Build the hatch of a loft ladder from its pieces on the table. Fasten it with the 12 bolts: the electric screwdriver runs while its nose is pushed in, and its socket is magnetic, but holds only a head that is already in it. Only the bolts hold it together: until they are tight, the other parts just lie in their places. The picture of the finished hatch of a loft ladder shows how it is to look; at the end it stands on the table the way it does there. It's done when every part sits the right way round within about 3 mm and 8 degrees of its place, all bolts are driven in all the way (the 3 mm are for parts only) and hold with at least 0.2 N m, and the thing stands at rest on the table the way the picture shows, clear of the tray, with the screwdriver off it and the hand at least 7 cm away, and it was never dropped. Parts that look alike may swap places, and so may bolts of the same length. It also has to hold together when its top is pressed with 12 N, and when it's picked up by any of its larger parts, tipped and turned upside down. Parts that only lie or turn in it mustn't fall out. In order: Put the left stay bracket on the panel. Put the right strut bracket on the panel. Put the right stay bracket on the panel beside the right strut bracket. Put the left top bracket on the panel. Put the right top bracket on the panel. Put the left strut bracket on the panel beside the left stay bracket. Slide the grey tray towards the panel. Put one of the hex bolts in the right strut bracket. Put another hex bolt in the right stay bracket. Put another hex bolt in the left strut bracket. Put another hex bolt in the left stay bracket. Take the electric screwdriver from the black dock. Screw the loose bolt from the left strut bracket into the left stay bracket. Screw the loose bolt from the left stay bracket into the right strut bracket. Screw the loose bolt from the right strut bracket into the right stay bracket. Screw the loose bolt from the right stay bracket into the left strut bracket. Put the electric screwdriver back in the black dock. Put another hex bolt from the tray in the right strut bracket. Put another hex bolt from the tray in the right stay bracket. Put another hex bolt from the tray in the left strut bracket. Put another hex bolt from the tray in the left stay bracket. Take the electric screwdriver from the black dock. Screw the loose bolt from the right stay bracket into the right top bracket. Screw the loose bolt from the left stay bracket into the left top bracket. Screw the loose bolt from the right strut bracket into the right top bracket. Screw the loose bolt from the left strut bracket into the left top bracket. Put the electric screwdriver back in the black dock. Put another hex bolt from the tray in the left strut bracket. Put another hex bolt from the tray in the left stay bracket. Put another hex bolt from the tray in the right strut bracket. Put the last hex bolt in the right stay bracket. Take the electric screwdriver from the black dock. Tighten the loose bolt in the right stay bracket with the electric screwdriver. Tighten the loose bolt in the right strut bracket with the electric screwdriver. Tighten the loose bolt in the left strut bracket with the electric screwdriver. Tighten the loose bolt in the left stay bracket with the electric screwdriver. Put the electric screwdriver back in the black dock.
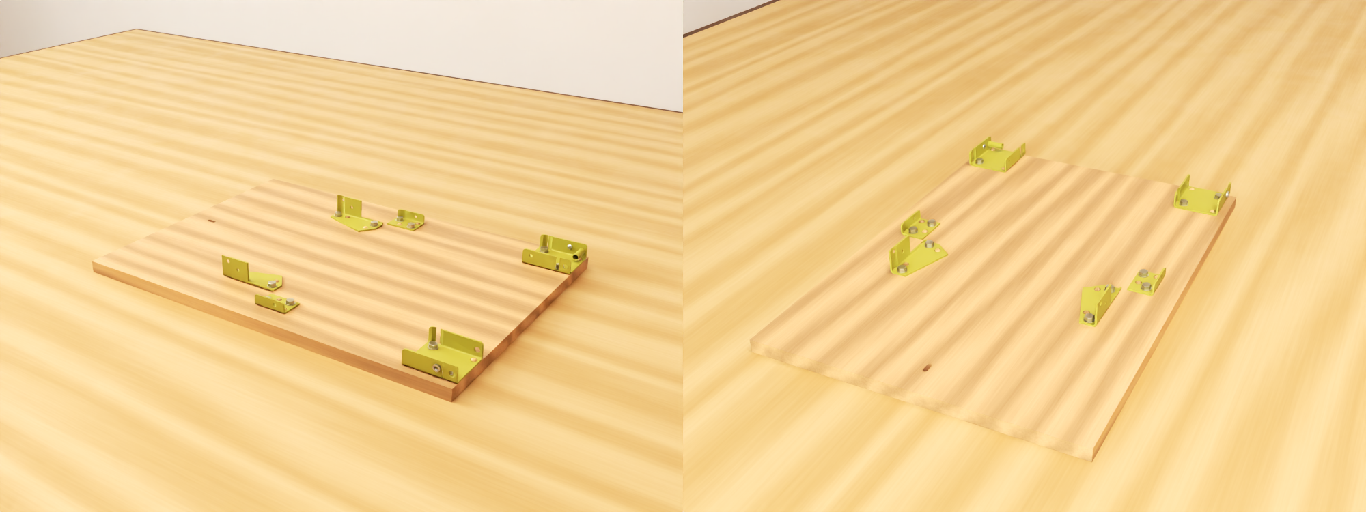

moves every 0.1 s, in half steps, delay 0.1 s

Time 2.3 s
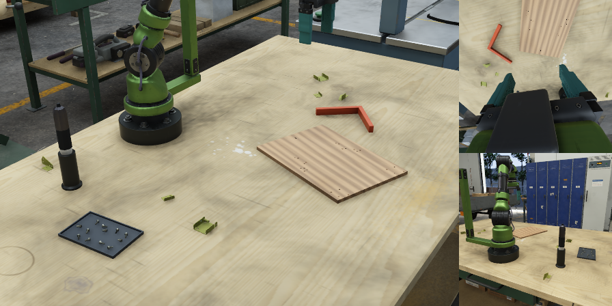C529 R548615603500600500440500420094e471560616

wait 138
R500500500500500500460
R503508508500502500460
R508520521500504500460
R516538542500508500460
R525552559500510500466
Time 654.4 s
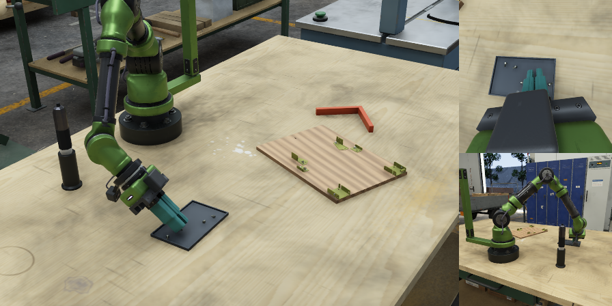C529 R470680503567570476467500406006e440579564

R555462524505508510500
R569466535505512513500
R578478540506514514500
R581492543508514515500
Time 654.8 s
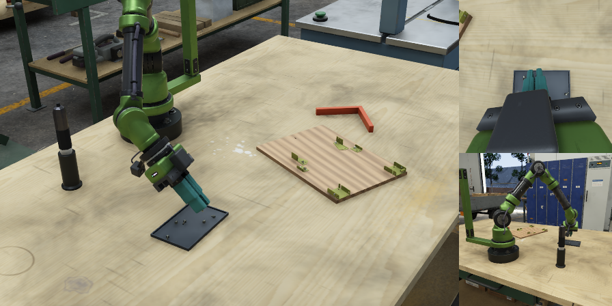C529 R483673509560576473459500409006e448571573

R584500545508514515500
R585502550508514515500
R585502552508514515500
R582504555509514514500
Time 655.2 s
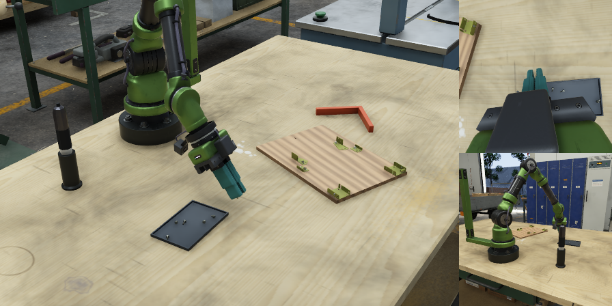C529 R501673520547584472450500413006e459566584

R581502557509514514500
R580500558510516515500
R578500563512516514500
R579498565510516512500e575518573
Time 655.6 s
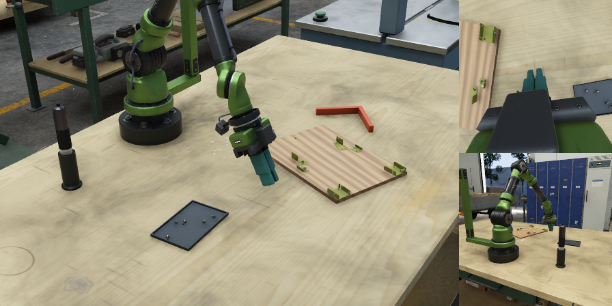C529 R519673532534590474441499419006e473566595

R577502567510516512500
R577504567513514512500
R574504567513514512500
R572506570513516512500
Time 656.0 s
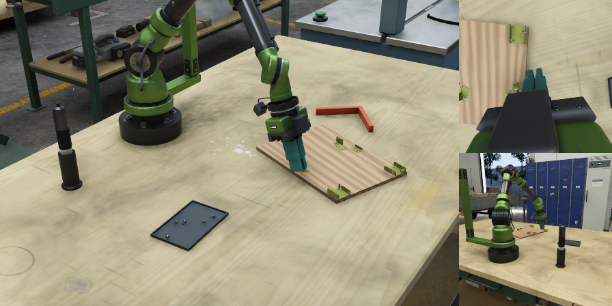C529 R536673547522595479433500426006e488571609

R569506573512516511500
R566502573512514511500e540538545
R563500576515514511500
R562502577515514511500
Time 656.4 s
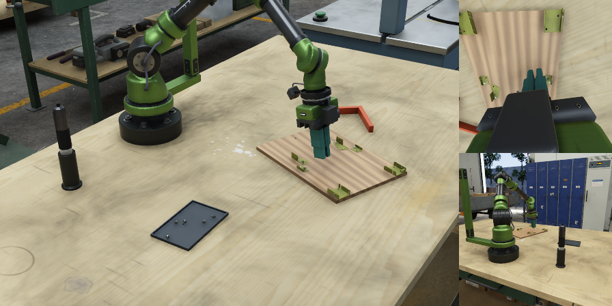C529 R550674562511598486425499434006e498579620

R559508577515514511500
R556516577513514509500
R549522568513512507500
R539524555511510505500
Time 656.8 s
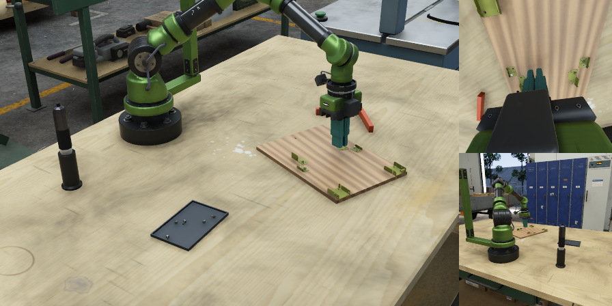C529 R563676579502600496418499443006e505587626

R525518535507506504500
R512510517
R504502504501502499500
R501500501
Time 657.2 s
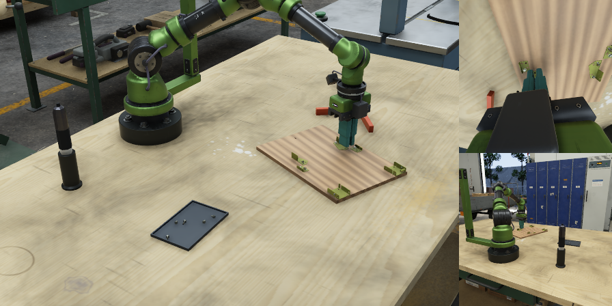C529 R568679586500600500416500446006e508593626

R500500500500500500500
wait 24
R500502500
R500508500
R501512501
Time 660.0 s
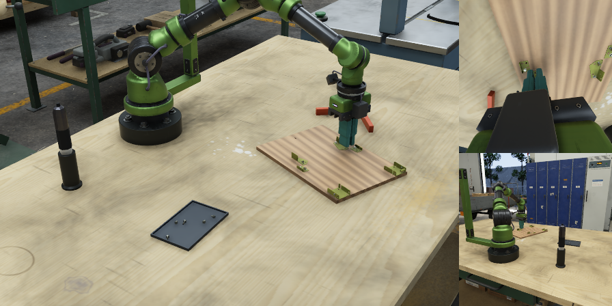C529 R568680586500600500416500447006e508593626

R501510501
R501506499
R500506500
R500504500
